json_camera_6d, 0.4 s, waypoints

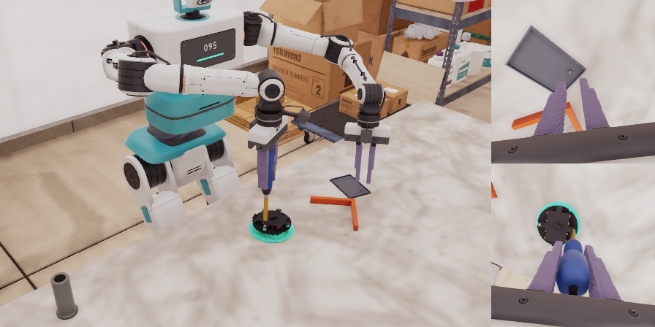R 54 42 1345, -1 86 52, -46 46 -76, 35. L 358 45 1606, -2 95 30, 96 11 -27, 22. Base. Camera 911, 1 -86 -51
{"right": {"position": [0.054, 0.042, 1.345], "rotation": [0.887, 0.248, -0.391, -0.462, 0.455, -0.761], "gripper": 0.035}, "left": {"position": [0.358, 0.045, 1.606], "rotation": [0.292, -0.280, 0.915, 0.956, 0.105, -0.273], "gripper": 0.022}, "base": [0.000, 0.000, 0.000]}

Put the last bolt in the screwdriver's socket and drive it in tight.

{"right": {"position": [0.054, 0.041, 1.345], "rotation": [0.887, 0.247, -0.391, -0.462, 0.455, -0.761], "gripper": 0.025}, "left": {"position": [0.357, 0.059, 1.617], "rotation": [0.253, -0.286, 0.924, 0.967, 0.085, -0.239], "gripper": 0.016}, "base": [0.000, 0.000, 0.000]}
